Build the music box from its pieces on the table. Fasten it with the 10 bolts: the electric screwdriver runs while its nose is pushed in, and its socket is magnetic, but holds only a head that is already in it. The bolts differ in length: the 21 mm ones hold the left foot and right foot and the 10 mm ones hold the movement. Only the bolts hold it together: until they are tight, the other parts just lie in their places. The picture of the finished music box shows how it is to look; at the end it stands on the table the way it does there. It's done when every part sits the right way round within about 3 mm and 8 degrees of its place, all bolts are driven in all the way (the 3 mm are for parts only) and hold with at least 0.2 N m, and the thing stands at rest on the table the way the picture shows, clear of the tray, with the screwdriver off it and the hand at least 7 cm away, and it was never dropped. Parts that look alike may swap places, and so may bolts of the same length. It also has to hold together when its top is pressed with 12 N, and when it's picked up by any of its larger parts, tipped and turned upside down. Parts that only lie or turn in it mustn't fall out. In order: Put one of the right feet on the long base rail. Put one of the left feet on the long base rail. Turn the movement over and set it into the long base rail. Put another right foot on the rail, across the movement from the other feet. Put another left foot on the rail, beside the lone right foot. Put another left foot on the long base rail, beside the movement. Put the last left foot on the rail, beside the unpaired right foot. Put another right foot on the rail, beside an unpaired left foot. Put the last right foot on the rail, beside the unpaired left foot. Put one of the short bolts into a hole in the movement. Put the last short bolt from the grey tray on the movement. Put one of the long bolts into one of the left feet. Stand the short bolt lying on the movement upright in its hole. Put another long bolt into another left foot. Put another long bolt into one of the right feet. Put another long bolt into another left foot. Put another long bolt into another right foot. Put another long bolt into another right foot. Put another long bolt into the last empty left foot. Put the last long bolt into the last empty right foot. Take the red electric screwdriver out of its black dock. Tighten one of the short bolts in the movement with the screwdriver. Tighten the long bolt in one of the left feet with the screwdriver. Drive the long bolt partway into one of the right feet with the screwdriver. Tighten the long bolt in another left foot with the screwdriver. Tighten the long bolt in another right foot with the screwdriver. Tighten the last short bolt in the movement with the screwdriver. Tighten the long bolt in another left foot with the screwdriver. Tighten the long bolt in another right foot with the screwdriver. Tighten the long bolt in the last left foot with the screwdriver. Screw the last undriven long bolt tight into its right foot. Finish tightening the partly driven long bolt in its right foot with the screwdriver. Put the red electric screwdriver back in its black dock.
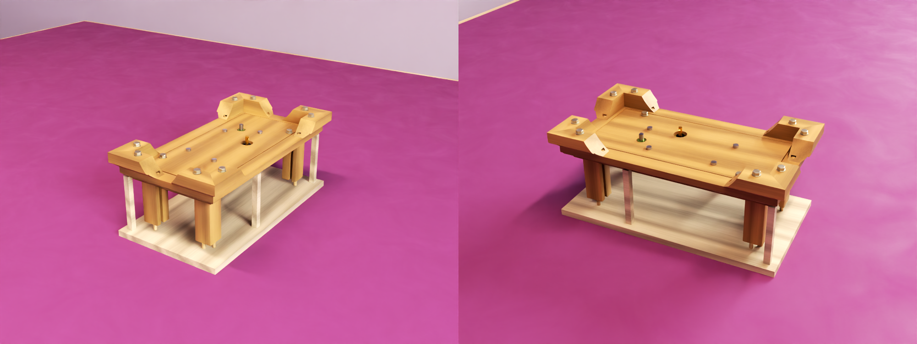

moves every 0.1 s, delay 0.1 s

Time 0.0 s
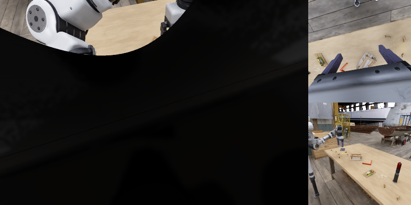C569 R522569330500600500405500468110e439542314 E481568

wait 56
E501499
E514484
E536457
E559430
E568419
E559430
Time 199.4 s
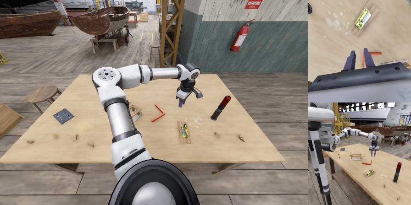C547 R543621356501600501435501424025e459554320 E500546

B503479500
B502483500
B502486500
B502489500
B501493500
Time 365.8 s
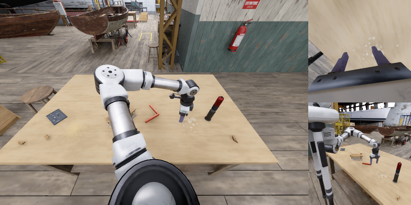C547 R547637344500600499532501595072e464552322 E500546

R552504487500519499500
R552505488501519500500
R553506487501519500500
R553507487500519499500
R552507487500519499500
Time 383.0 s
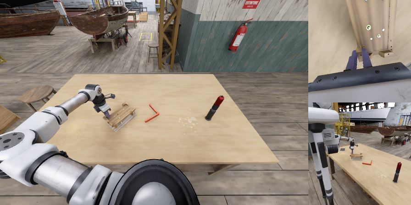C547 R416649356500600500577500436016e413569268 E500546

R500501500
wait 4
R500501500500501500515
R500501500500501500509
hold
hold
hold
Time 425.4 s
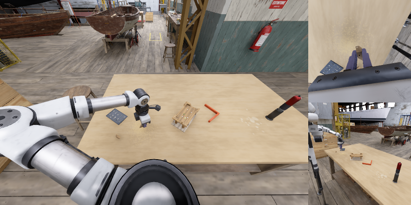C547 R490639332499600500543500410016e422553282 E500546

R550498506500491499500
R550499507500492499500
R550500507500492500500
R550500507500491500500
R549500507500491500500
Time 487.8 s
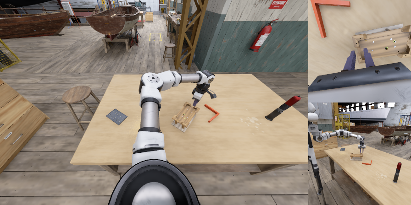C547 R574639376502600503440504420025e496566332 E500546

R455492502507485494500
R452494501507485494500
R451495502506485493500
R451497504506485493496
R450499504506485492500
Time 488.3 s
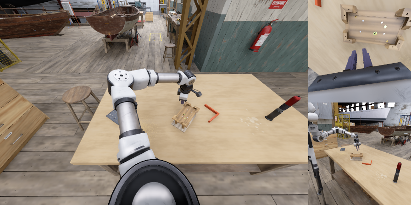C547 R547635377512597519469522408014e463558323 E500546

R449501502506485492500
R448502501505485491500
R448503500505486491500
R449503500505486491500
R450503501504486491500
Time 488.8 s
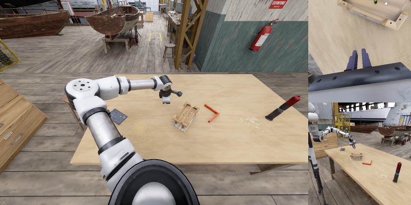C547 R522636378519593532496534406014e442558310 E500546

R449504502504487490500
R448504503504487490500
R449504502504487489500
R449503502504487489500
R449504503504488489500
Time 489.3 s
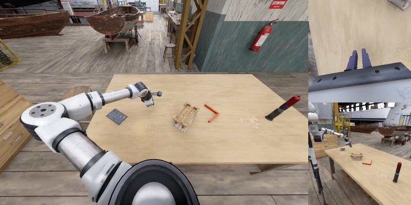C547 R494638379527585545526538411014e423564288 E500546

R450505503503488489500
R450507502503488488500
R451508502503488488500
R450508502503489487500
R450508503503489487500
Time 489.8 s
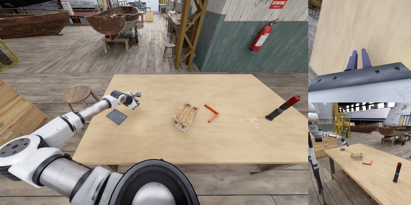C546 R467641380533576556553534423014e413576268 E500546

R449509503503489487500
R450511504502490486500
R450513503502490485500
R450514503502490485500
R451516502502490485500
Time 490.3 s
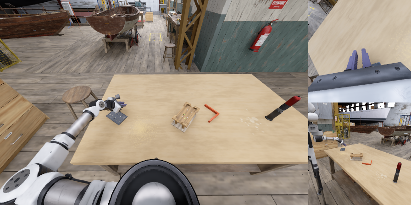C547 R437647382540562567576518438014e412599252 E500546

R454519503502491485500
R459523503501491486500
R467524502501493488500
R478522500501495492500
R488518499
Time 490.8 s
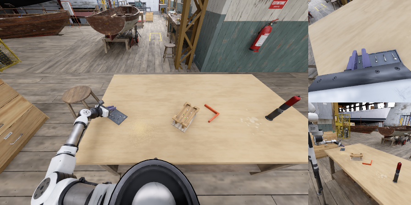C547 R418657383544551574586501448014e417614253 E500546

R496510500
R500503500500500500500
hold
hold
hold
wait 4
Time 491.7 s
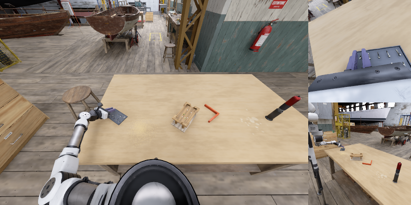C547 R417661383544550575586500449014e419617254 E500546

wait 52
R499502500
R498506500500501500500
R498509500499502500500
R498510500
R500508500500500500500
R502504499
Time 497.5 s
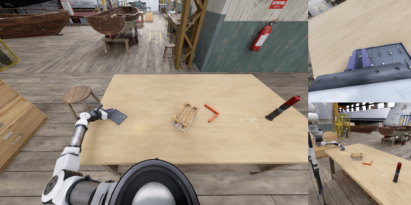C547 R416664383545550574585500448014e420618256 E500546

R504501498
R504500497
R503500497
R503500498
R503499499
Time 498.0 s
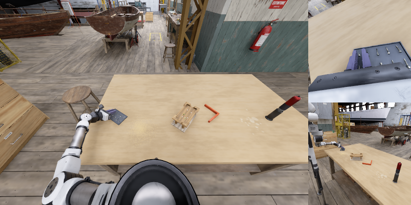C547 R418665382545550574586500448014e420619254 E500546

R502497499
R500496500500498500500
R499497501500494500500
R499499501500489500500
R498499501500485500500
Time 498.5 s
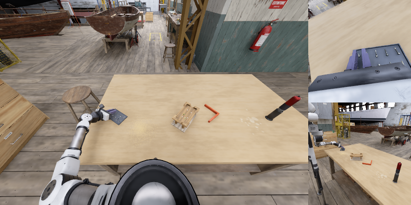C547 R418664381542550576588500452014e419619252 E500546

R498498501500483500500
R497497501500483500500
R498498501500485500500
R499498500500489500500
R500499500500493500500
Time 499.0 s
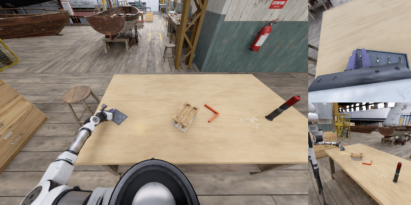C547 R417663382518550584598500479014e415609246 E500546

hold
hold
hold
hold
Re506525492
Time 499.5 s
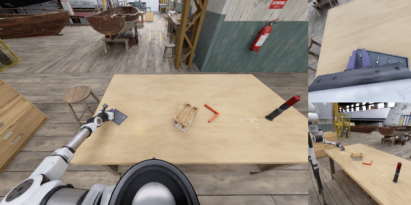C547 R417663382513550585599500485014e412601248 E500546

hold
hold
hold
hold
hold
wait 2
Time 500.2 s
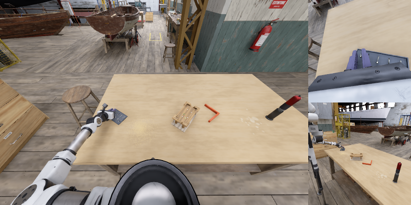C547 R417662382513550585599500485014e414606245 E500546

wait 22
R500501500500503500497
R500503500500509500507
R500506500501512500500
R500509500501509500500
R499508500501505500489
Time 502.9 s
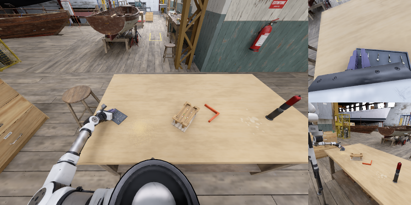C547 R417664382524550583596500473011e417615245 E500546

R499504500
hold
hold
hold
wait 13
R502493500
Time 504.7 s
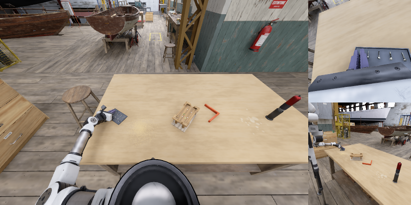C546 R417666382526549583595500470006e419619246 E500546

R506482500499500500500
R514472498498501504500
R524467495496503509500
R534468493494505512500
R540474492493506514500e486429513
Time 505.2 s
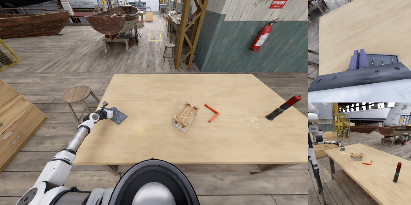C547 R424653381523555580594507468006e411597246 E500546

R544480492492506515500e493440517
R546483492492507515500
R548486492491507515500
R550489491491507514500
R550492491491508514500
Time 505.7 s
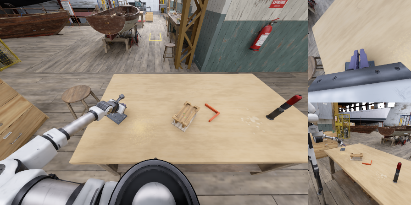C547 R446643377516570570586525455006e410576253 E500546

R548493492491509514500
R547492492490509514500
R547492492490509513500
R547494492490509513500
R547496492490510512500
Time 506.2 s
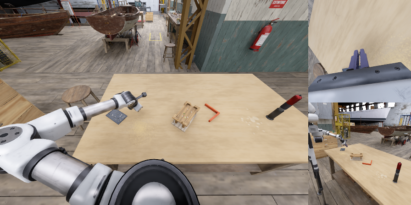C547 R472639372506584555569536438006e415563272 E500546

R547496491489510512500
R546495490489510512500
R547495489489510511500
R549497488489510510500
R549499488488510510500
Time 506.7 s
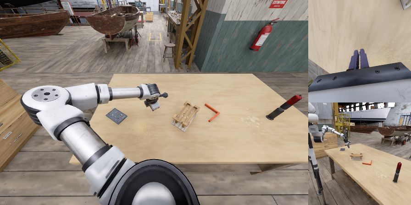C547 R498636367495593538548535420006e431552296 E500546

R547501490488511510500
R545502491488511510500
R544503490488511509500
R543503490487511508500
R540503490487511508500
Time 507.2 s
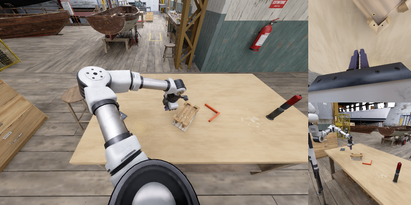C547 R523637361483597519525523406006e454550316 E500546

R537505491487510507500
R535509491487510507500
R529513493489509505500
R521516494493507503500
R511513496496503502500
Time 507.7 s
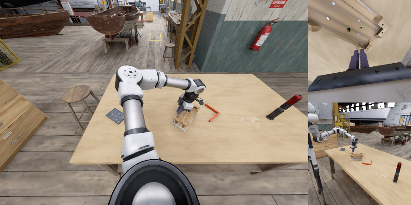C547 R543642356471596499503500400006e479558329 E500546

hold
hold
hold
hold
hold
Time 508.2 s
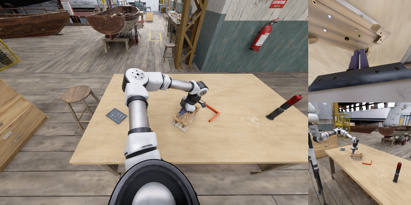C547 R545644355470595498502498400006e481559329 E500546

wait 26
R500501501
R500502502502501500500
R500504503503501499500
R500506502
R500508501501500500500
R500507500
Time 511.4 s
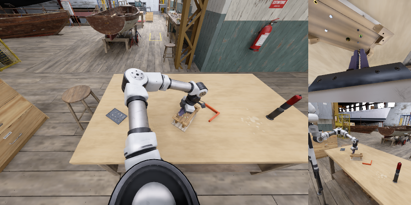C546 R545646356471596500501501400006e481560330 E500546

R500505500
R500504500
R500503500
hold
hold
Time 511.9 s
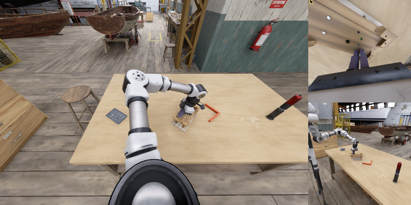C547 R545648356470596501501501400006e481561330 E500546

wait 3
R500501500500500500514
R500501500500500500506
R500500500
hold
hold
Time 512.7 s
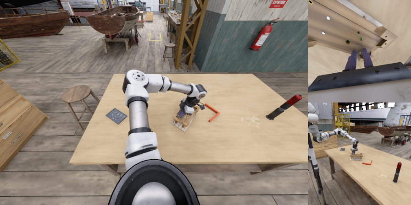C547 R545649356470596501501501400020e481561330 E500546

hold
hold
R500499500
R500497500
R500494500
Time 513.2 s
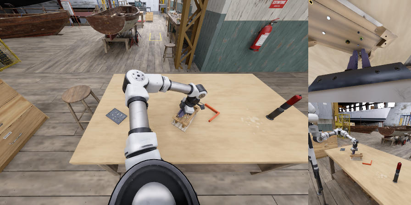C547 R545648356470596501501501400012e481561330 E500546

R500491500500500500503
R501487500
R502485500
R502489500
hold
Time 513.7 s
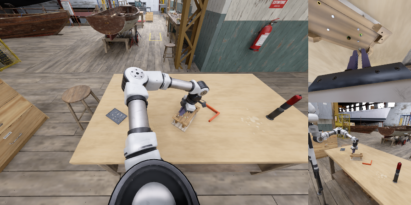C547 R545642356470596501501501400014e481558329 E500546

hold
hold
hold
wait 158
R498497501
R491490502502498498500
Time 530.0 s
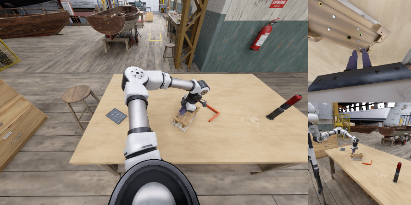C547 R545642356470596501501501400015e481558329 E500546

R481484503505496496500
R468483505508494493500
R457486506511492490500
R449491507511491488500
R447496507511491488500e432509462
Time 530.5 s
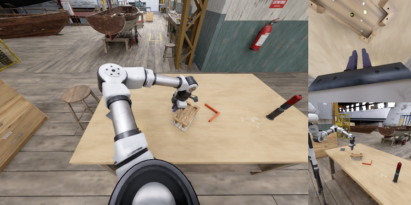C547 R530634358482598512512514402015e464551321 E500546

R447501506511491488500
R447504506510491488500
R447503507509492488500
R448503507509492488500
R450504507509492488500
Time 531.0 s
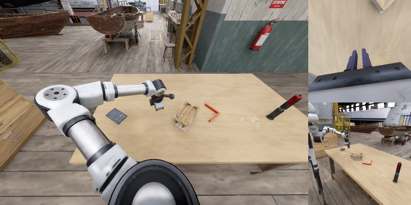C546 R501635362501596528532527409015e431556298 E500546

R451505508508492488500
R450505509508492487500
R448505509508492487500
R448505508508493487500
R448505507507493486500
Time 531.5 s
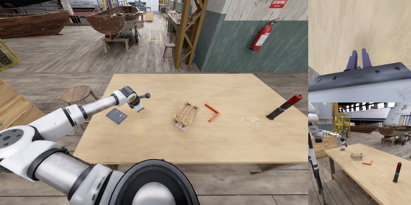C547 R474637367517588544552530420015e414567270 E500546

R447506506507493486500
R447507506507493486500
R449508507506493486500
R450509507506493485500e502543477
R450511506506494485500
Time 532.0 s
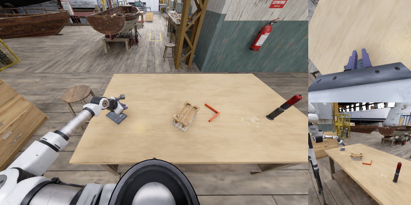C547 R443641371534574559570522432015e410589247 E500546

R450512506505494485500
R451515506505495484500
R453520506505495484500
R455525505505495485500
R462527504504496487500
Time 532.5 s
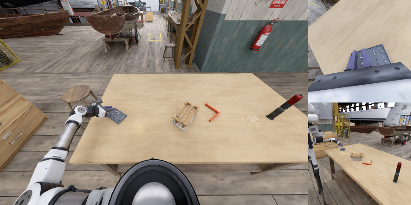C547 R419648373546557568580507440015e414607245 E500546

R475526503503497491500
R488521502
R496512501
R499503500
hold
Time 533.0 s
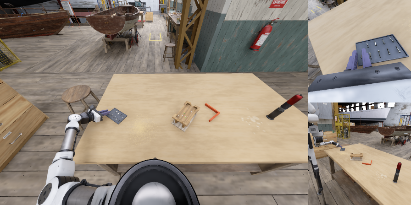C547 R410659374550550571582500443015e419618251 E500546

hold
hold
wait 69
R500502500500501499500
R501506499500502499500
R501508499
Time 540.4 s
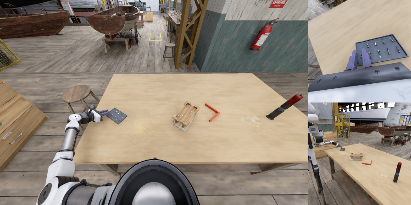C547 R410659374550550571582500442015e419618251 E500546

R500509500500501500500
R501507500
R502504499
R503501497
R503500497
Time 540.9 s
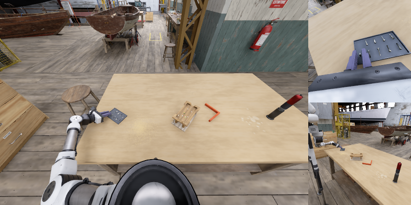C547 R411663374552549570581499441015e420620252 E500546

R503500497
R503500498
R502499499
R501497500
R500496500500498500500
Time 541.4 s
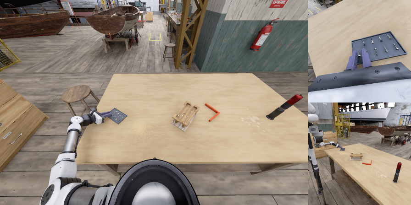C547 R412663373552549570581499441015e420620250 E500546

R499497500500494500500
R498499501499491500500
R499499502500488500500
R498498501500486500500
R498498501500485500500
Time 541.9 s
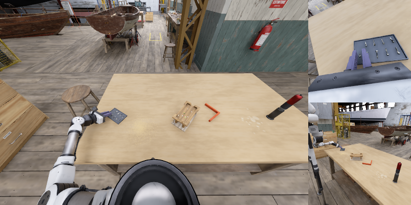C547 R412661373540550577589499454015e420620243 E500546

R498498501500487500500
R499499500500491500500
R499499500500495500500
hold
R501500500500499500500
